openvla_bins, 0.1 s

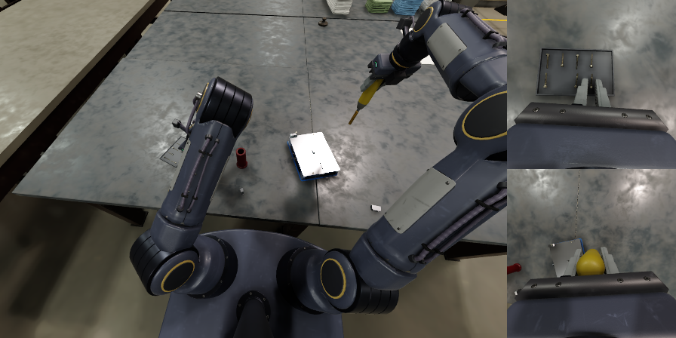R 382 -268 610, -3 15 99, 100 -5 4, 34. L -297 -97 841, -52 13 84, 53 -72 44, 13. Base. Camera 692, 0 -51 -86

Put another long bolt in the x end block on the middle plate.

128 128 128 128 128 128 1 128 128 128 128 128 128 1 128 128 128
